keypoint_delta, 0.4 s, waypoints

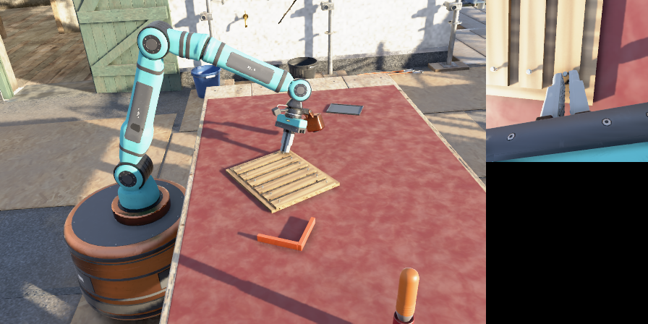R 93 798 1485, -29 91 -31, -71 1 70, 8. Base. Camera 832, -4 49 87, 100 8 0

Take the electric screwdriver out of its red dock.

R506470506504499496495499506 B500500500
